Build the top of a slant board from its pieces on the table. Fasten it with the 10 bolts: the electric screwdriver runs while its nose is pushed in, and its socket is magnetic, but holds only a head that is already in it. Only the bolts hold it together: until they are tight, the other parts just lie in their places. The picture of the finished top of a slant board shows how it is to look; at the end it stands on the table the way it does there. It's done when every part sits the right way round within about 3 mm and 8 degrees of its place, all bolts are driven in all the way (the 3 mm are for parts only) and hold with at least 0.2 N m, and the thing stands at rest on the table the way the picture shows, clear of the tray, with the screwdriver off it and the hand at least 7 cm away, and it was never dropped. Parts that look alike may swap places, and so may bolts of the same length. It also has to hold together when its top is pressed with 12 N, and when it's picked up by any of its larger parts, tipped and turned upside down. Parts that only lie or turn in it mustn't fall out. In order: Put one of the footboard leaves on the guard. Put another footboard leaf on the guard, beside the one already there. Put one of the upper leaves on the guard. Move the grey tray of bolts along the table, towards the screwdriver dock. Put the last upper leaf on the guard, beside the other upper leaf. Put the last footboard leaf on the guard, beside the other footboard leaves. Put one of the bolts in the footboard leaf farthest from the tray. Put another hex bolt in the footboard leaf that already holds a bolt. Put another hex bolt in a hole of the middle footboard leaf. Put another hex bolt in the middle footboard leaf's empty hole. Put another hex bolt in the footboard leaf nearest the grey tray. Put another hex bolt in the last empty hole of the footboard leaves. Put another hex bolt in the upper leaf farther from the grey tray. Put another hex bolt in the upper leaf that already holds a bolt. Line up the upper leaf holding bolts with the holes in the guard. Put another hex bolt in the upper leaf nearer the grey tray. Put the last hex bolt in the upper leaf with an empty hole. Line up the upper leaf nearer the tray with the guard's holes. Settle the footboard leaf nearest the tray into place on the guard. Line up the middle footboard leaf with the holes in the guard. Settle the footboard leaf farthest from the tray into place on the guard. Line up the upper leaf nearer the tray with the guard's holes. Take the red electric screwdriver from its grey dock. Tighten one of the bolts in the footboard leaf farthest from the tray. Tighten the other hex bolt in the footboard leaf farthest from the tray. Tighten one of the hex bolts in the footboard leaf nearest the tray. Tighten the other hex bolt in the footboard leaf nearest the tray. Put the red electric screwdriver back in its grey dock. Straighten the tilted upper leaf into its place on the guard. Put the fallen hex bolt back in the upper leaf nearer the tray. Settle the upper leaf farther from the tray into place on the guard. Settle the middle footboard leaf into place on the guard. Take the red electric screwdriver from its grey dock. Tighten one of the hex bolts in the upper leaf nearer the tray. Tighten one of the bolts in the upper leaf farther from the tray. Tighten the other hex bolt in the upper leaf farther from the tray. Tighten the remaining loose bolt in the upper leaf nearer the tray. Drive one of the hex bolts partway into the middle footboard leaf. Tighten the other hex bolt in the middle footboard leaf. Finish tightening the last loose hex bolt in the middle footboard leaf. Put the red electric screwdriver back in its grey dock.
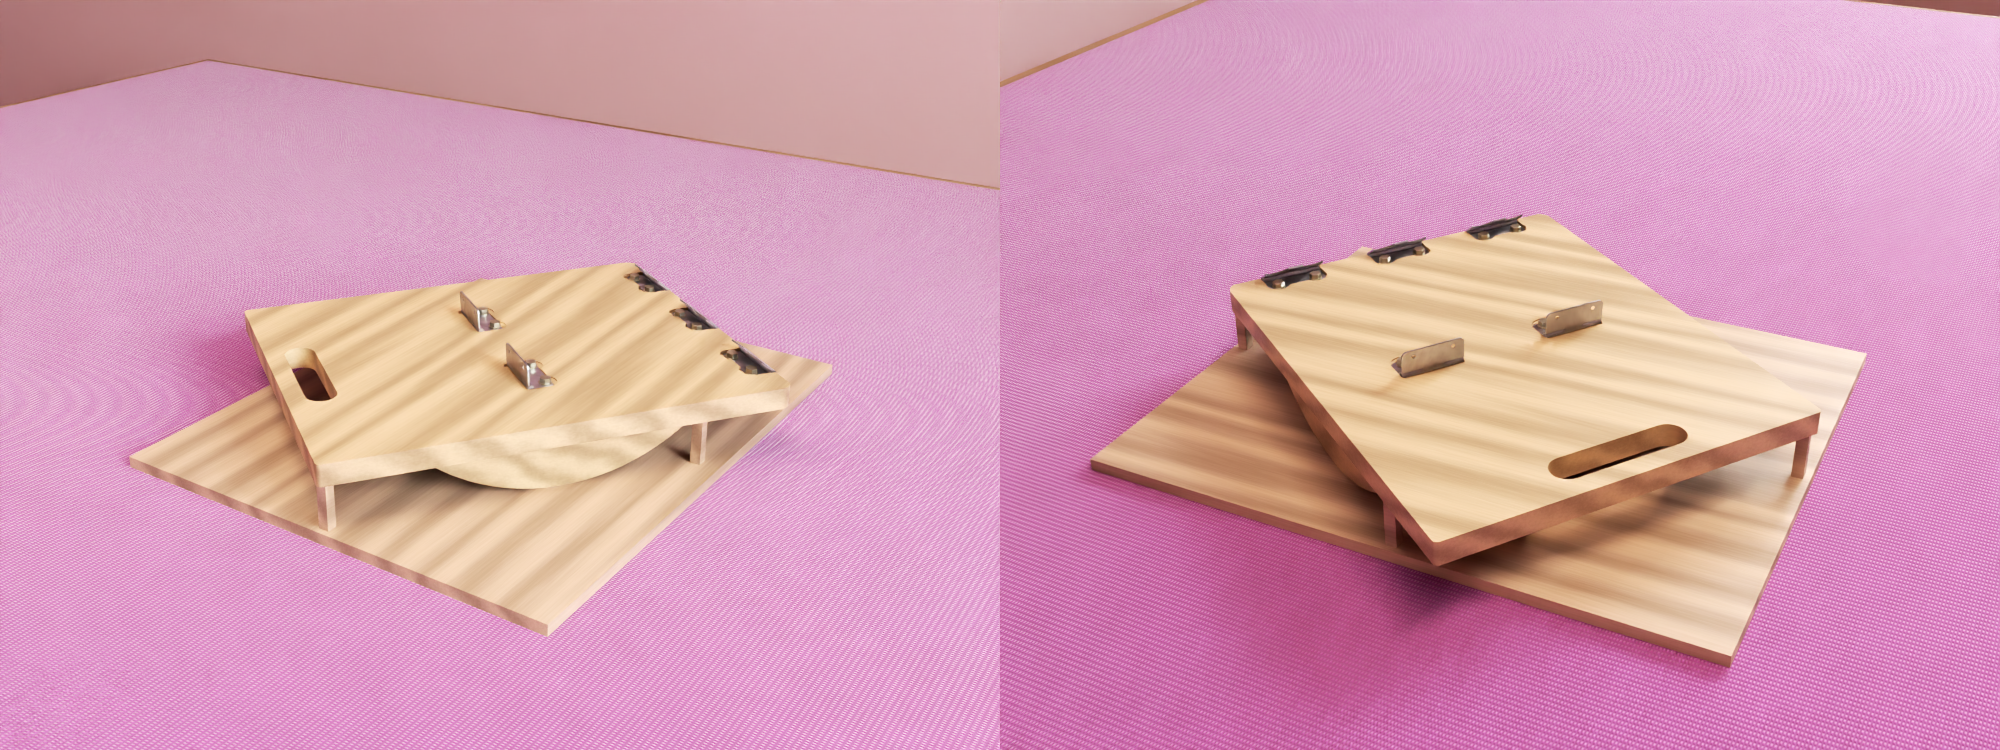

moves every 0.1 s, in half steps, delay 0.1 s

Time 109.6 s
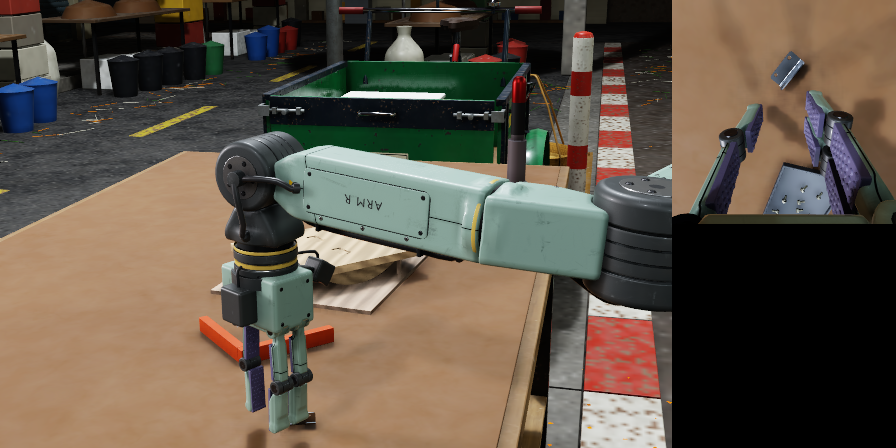C516 R478611469500600500570500428040e559556428

R503500503500456500500
R507502504500434500500
R508502506500420500500
R508500506500414500500
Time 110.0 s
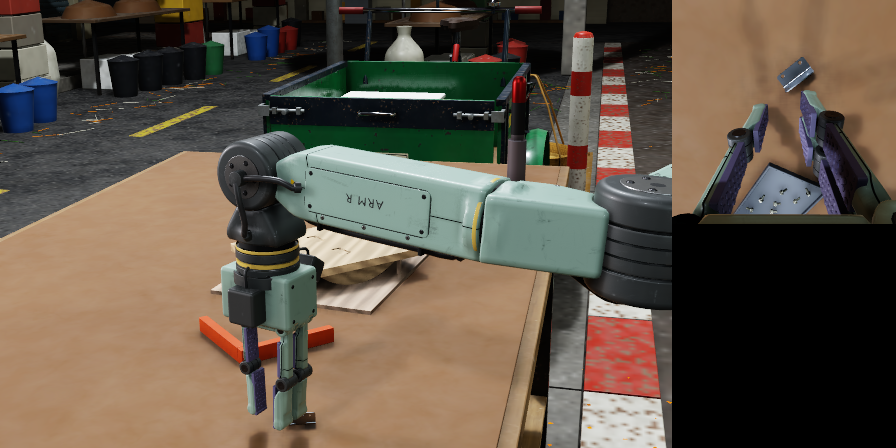C516 R479611470500600500588500452030e559556428

R508500506500412500500
R508500506501412499500e503502497
R508498506501410499500
R508498506500412500500
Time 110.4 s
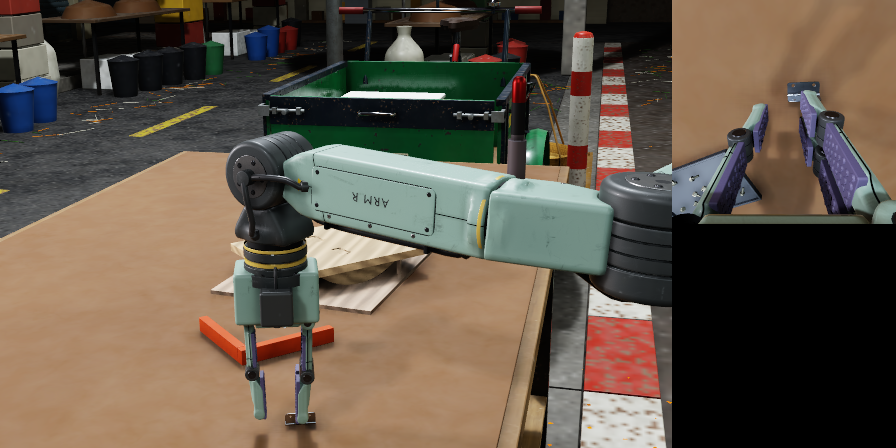C516 R481611471500600500599500513030e560555427

R510500507500412500500
R510498507500412500500
R508498506500412500500
R508500506500410500500
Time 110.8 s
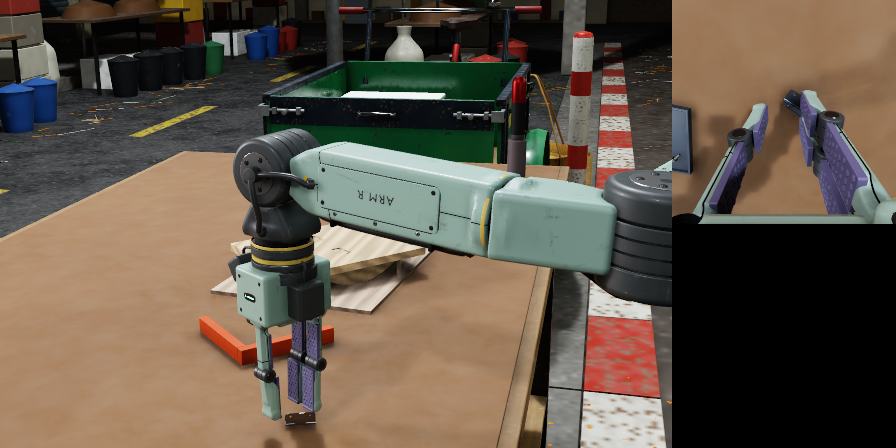C516 R483611472500600500571500570030e560555426

R508498506500412500500
R510498504500414500500
R508500503500428500486
R506510503500450500500
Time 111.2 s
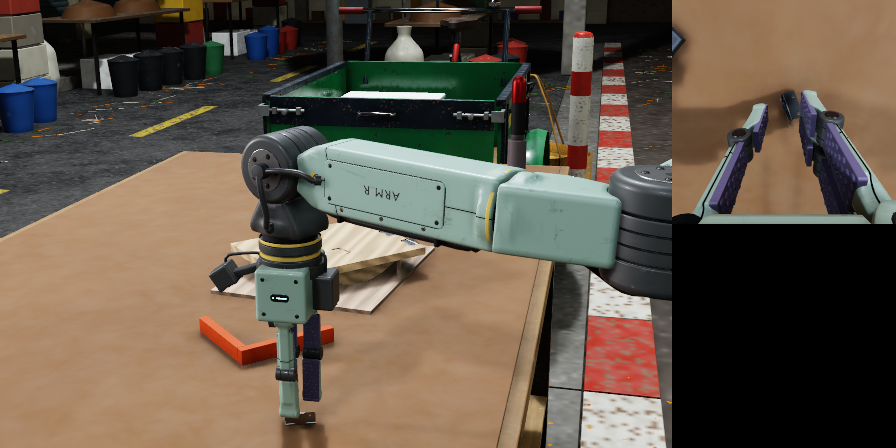C516 R484610473500600500516501599030e561553426

R503518503500474500500
R503524503500488500500
R501520501
hold
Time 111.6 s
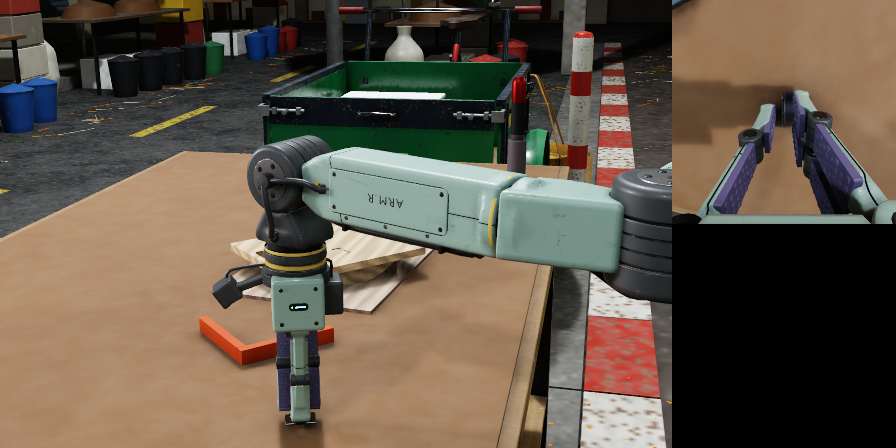C516 R485614474500600499491501600016e562554426

R500504500501500499484
hold
R499500501500500500500
hold
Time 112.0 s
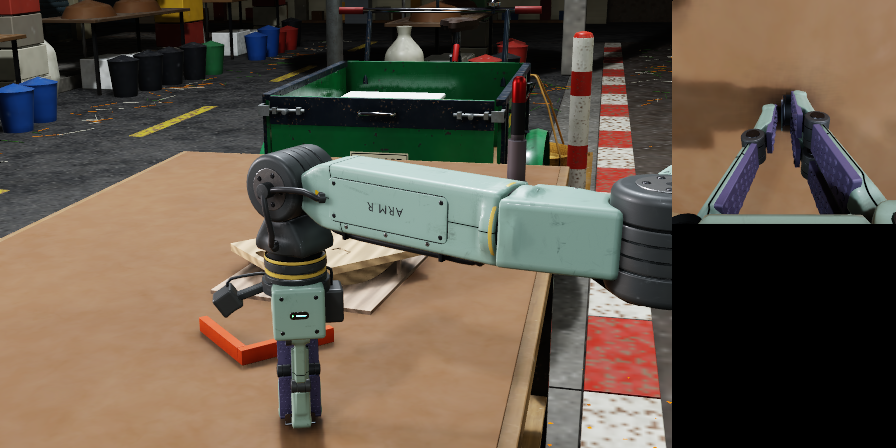C516 R486615474500600500490500600008e562555426

hold
hold
hold
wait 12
R500486503
